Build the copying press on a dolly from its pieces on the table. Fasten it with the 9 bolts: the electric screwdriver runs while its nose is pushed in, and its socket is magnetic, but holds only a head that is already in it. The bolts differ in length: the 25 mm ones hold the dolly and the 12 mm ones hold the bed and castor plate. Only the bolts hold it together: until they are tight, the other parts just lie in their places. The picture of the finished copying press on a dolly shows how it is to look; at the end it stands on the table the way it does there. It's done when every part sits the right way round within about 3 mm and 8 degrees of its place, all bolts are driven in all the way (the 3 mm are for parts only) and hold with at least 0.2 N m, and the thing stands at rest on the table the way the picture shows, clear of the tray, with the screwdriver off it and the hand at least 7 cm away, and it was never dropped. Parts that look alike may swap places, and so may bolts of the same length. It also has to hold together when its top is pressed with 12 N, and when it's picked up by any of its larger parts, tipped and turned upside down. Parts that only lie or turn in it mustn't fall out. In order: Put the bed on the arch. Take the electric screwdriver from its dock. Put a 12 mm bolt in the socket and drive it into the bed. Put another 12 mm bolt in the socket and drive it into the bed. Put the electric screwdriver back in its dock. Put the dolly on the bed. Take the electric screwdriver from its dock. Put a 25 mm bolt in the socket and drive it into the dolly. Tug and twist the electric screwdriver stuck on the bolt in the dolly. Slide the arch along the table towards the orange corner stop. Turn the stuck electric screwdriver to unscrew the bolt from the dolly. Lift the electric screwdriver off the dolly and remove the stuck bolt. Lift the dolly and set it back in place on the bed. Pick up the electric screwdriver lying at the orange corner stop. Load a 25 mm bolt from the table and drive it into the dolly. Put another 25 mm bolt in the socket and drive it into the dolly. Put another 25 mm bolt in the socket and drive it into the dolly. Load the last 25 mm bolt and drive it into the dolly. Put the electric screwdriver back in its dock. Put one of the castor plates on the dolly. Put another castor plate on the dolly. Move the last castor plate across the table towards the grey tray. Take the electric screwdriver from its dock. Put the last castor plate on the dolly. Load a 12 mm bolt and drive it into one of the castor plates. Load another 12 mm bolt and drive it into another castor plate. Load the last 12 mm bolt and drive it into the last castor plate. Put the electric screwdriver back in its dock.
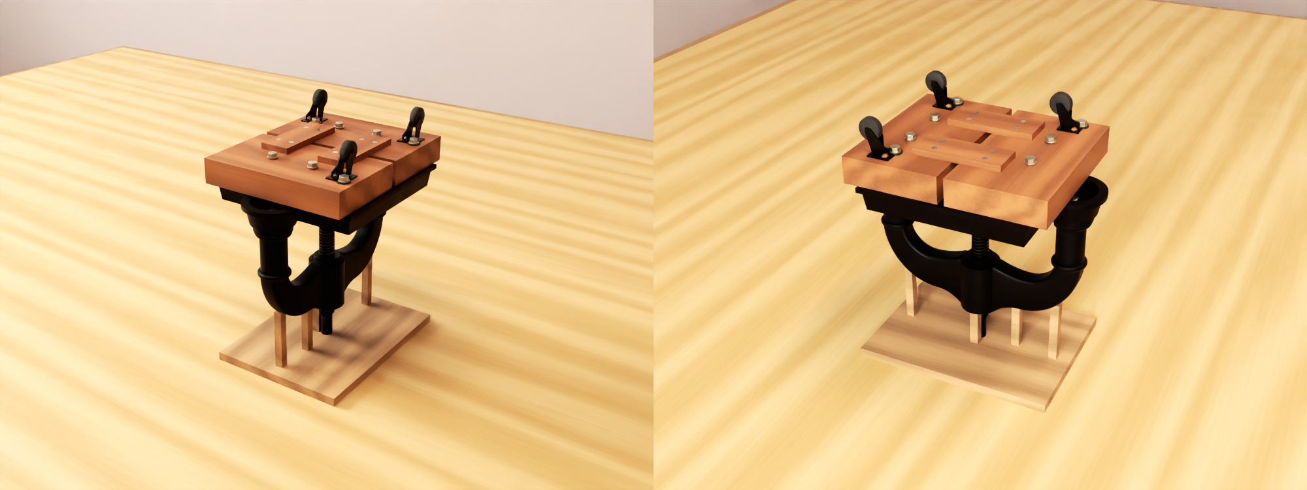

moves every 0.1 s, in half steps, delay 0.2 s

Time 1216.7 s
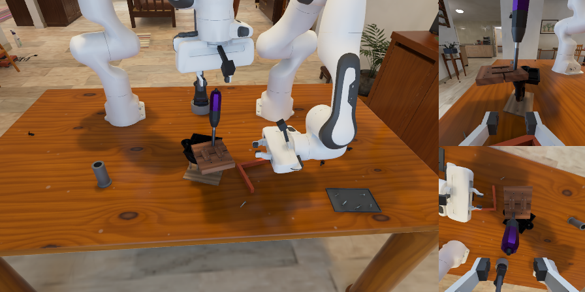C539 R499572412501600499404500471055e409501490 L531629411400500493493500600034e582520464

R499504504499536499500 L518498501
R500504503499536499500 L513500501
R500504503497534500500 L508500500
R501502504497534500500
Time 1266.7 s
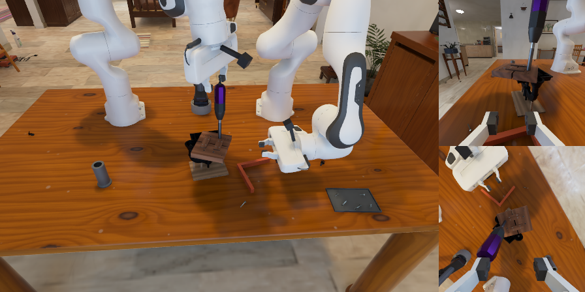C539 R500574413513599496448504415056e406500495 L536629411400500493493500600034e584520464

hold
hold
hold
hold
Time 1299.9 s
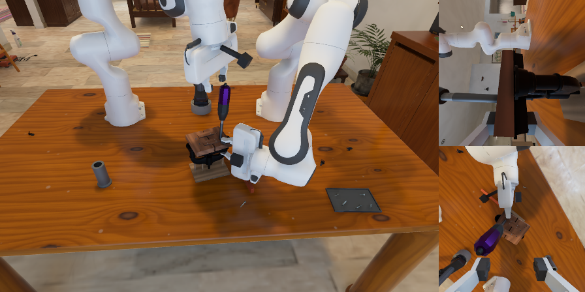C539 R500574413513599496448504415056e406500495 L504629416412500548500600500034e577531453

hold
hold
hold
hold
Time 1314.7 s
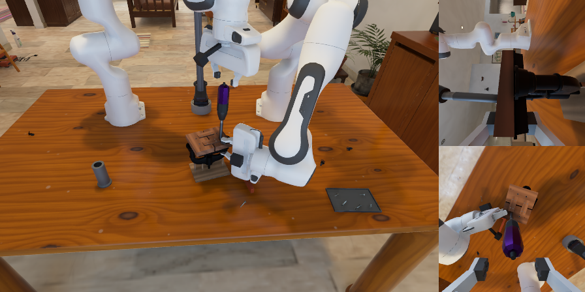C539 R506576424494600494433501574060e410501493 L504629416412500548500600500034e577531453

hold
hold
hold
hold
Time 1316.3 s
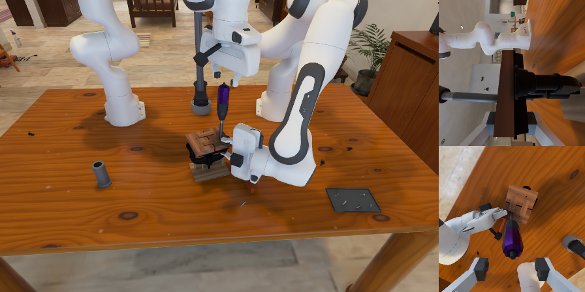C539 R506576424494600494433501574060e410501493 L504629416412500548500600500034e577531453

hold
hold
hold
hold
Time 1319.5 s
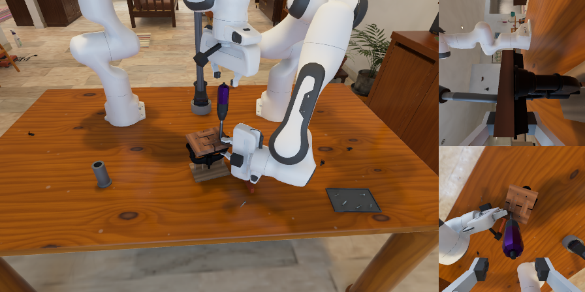C539 R506576424494600494433501574060e410501493 L504629416412500548500600500034e577531453

hold
hold
hold
hold
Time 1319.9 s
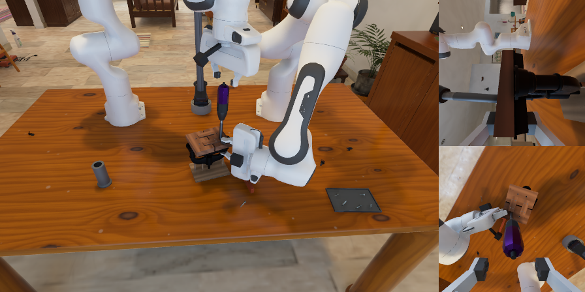C539 R506576424494600494433501574060e410501493 L504629416412500548500600500034e577531453

hold
hold
hold
hold
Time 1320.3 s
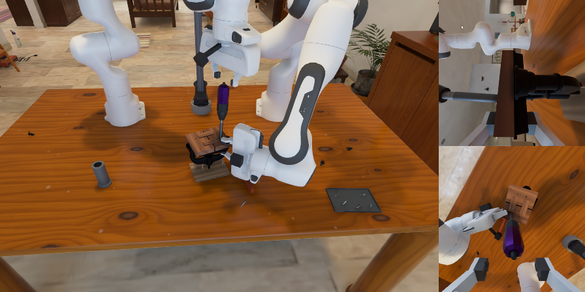C539 R506576424494600494433501574060e410501493 L504629416412500548500600500034e577531453

hold
hold
R499502501500496500500
R497502500500490500500
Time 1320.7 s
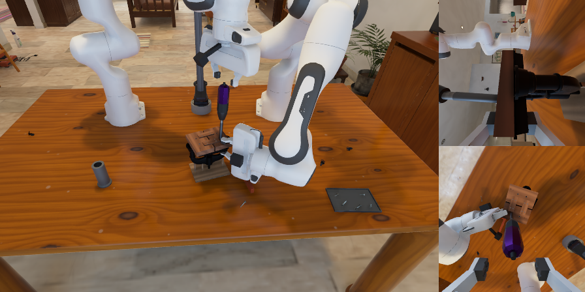C539 R506576424494600494433501574060e410501493 L504629416412500548500600500034e577531453

R499504499501480501500
R499504499501472501500
R500508500501466501500
R500508500501464501500
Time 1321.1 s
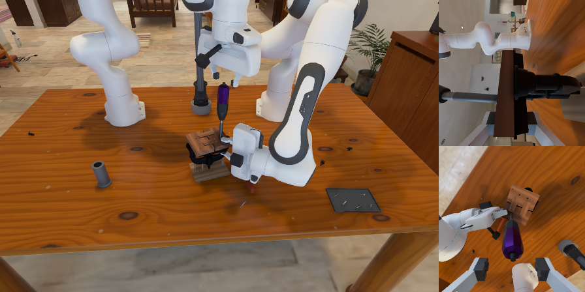C539 R506577424494600494425500566060e410501493 L504629416412500548500600500034e577531453

R499510499501466501500
R497510500501470501500
R497516500500478500500
R497524500500486500500
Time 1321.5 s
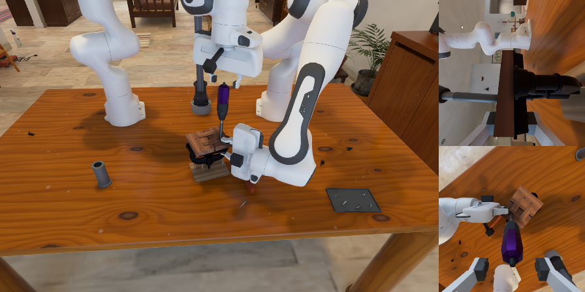C539 R505579424495600494411498545060e410501493 L504629416412500548500600500034e577531453

R497530497
R497534497
R499528499
R499518501
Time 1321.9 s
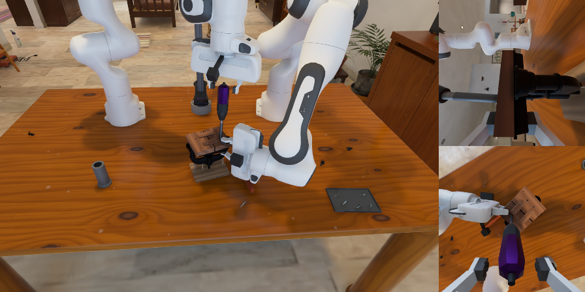C539 R505584423495600494407498536060e411501492 L504629416412500548500600500034e577531453

R501506501
hold
hold
R499500501500500500460
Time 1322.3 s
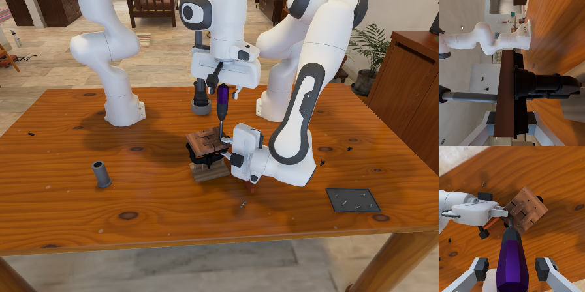C539 R505587423495600493407498537060e411502491 L504629416412500548500600500034e577531453

R500500500500500500460
R500500500500500500460
R500500500500500500460
R500500500500500500460
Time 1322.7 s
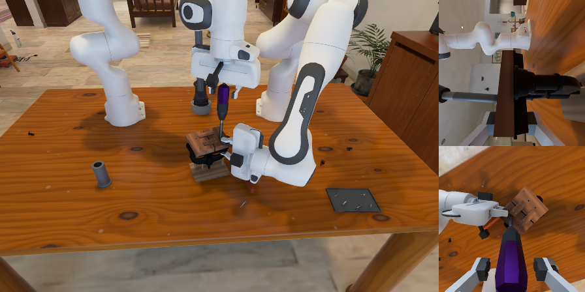C539 R505587424495600493407498537048e411502491 L504629416412500548500600500034e577531453

hold
hold
hold
hold
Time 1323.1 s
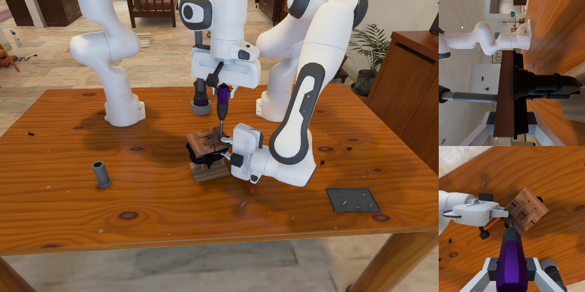C539 R505587423495600492407499537031e411502491 L504629416412500548500600500034e577531453

hold
hold
hold
R500500503
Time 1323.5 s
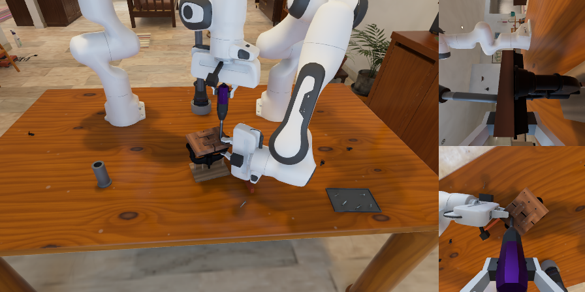C539 R505587423496600492407499536031e411501491 L504629416412500548500600500034e577531453

hold
hold
hold
R501502504
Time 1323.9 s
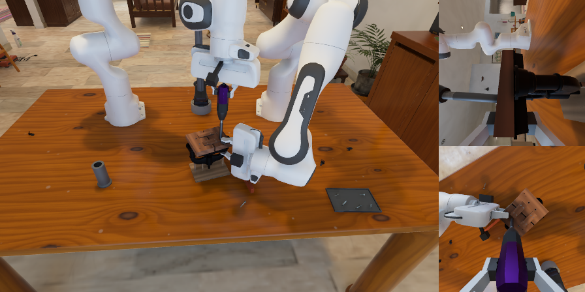C539 R505587423495599491407499537031e411501491 L504629416412500547500600500034e577531453

hold
hold
R500500503506494500500
R500500506506484500500
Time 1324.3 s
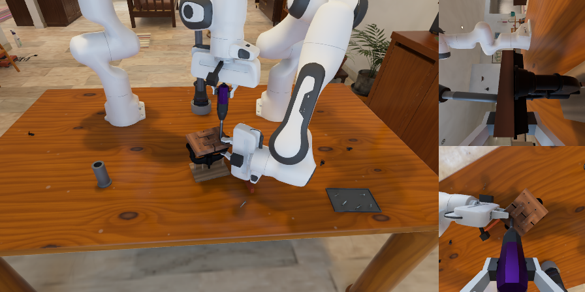C539 R505587423495599490407499537032e411501491 L504629416412500547500600500034e577531453

R500502506507474499500
R499500504504468501500
R499500504503464500500
R497500506503462500500
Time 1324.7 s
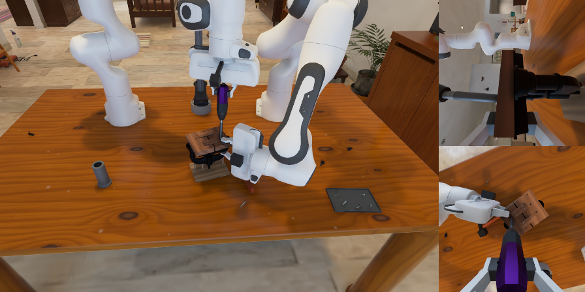C539 R504587423497600491403499523032e411501492 L504629416412500547500600500034e577531453

R497502506506462500500 L501502499
R499504504506462500500
R497502506506464500500
R496502504507464499500
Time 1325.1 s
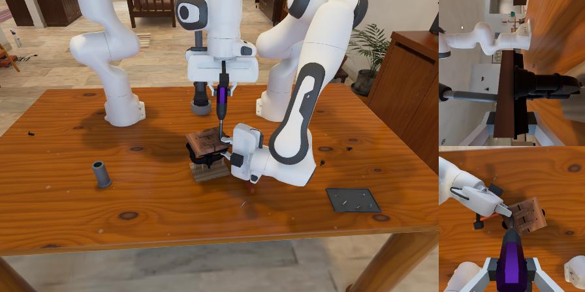C539 R504587423499599489400498495031e410501493 L504629416412500548500600500034e577531453

R497502503504462499500
R497502503504462499500
R497502503504464499500
R496502501507464499500
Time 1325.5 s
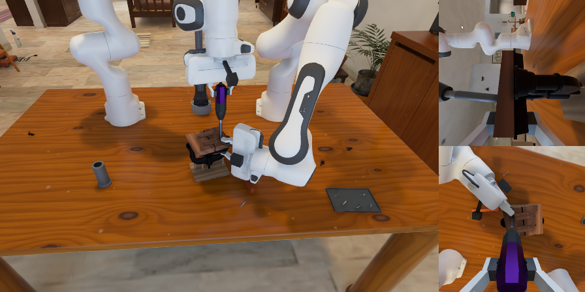C539 R503587424502599489406498467032e409500495 L504629416412500548500600500034e577531453

R497502503507462499500
R496502501507462499500
R497504503506462500500
R496504501506462500500
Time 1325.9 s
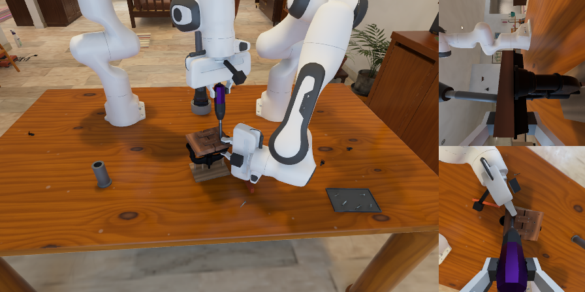C539 R503587423505599491418499442032e408500496 L504629416412500548500600500034e577531453

R496504501508464500500
R497504500506464500500
R499504501506462500500
R496504501507462501500
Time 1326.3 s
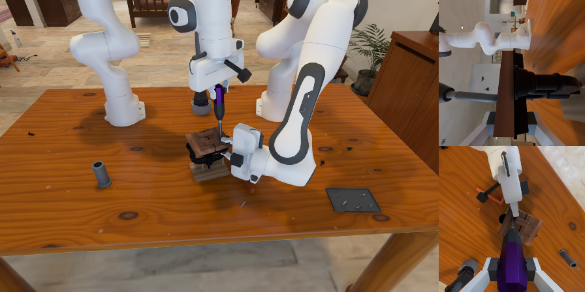C539 R502587423508599492437499422032e407500496 L504629416412500548500600500034e577531453

R496506501507462501500
R496506501507462501500
R496506501509464503500
R497504500507464504500
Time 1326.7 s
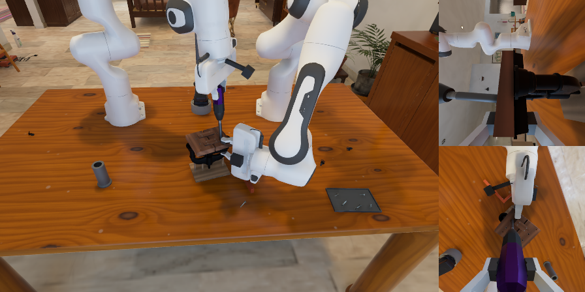C539 R502587423511599494462499407032e407500496 L504629416412500547500600500034e577531453

R497506500507462504500
R494504500507462504500
R494504500507462504500
R494504500507464504500
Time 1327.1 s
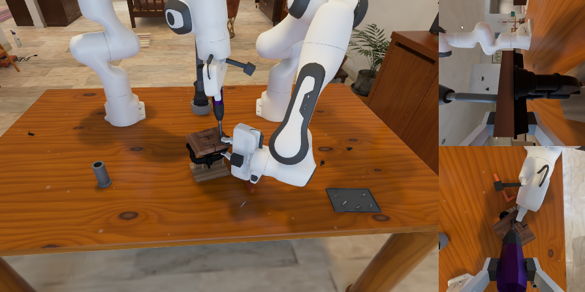C539 R502587422512599497489499401031e407500496 L504629416412500547500600500034e577531453

R496504499506464506500
R494504497507462507500
R494506497507462507500
R494506497504464507500
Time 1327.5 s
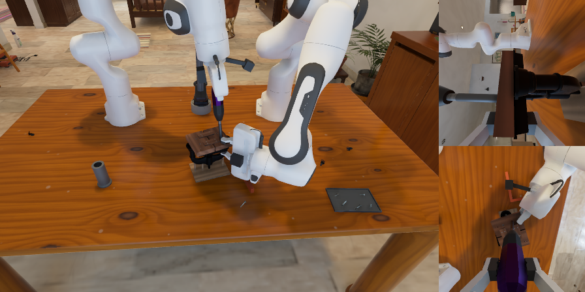C539 R502587422514599501517498402032e407500495 L504629416412500547500600500034e577531453

R494504497504464507500
R496504496504462507500
R494504497503462506500
R494504497503464506500
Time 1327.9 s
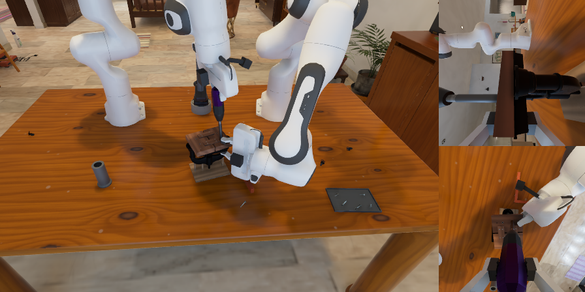C539 R502587421513599505544499410032e408500493 L504629416412500547500600500034e577531453

R496504496501464507500
R497504494500462506500 L501502499
R499504496500462506500
R497504497500464506500
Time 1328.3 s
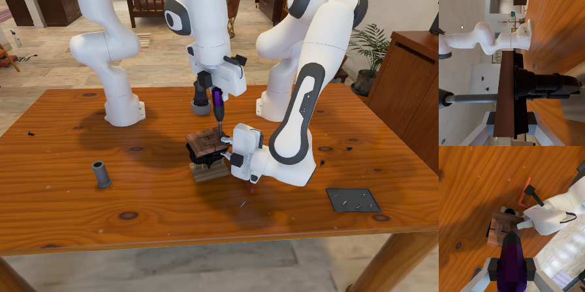C539 R502587421512599509567499426031e409501491 L504629416412500547500600500034e577531453

R499504496500464503500
R497504494499462504500
R499504496499462504500
R500502494496464504500
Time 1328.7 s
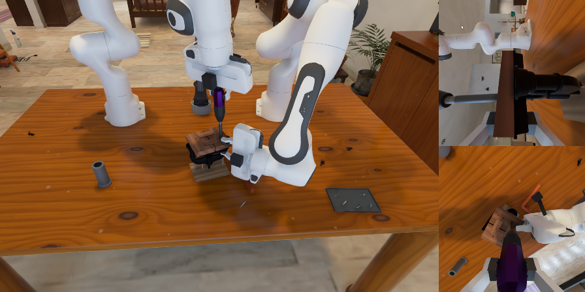C539 R502587420509599512585499448031e410502489 L504629416412500548500600500034e577531453

R500504494496464504500
R500504494497464503500
R500504494496464501500
R501504496496462501500
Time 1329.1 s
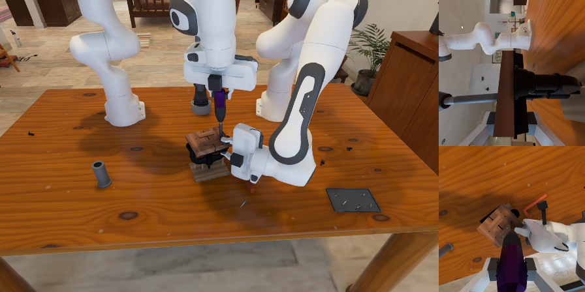C539 R503587420505599515597499477032e411503486 L504629416412500547500600500034e577531453

R501502493497462500500
R501504493494464500500
R501502493493464499500
R501502496496464499500
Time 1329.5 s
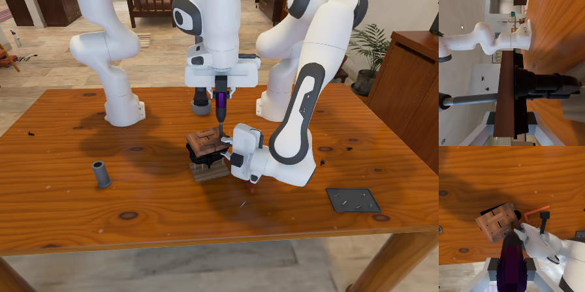C539 R503587420501599515600499502032e412503484 L504629416412500548500600500034e577531453

R503502497497464497500
R504504496497462497500
R504502496497462497500
R506502497496464496500
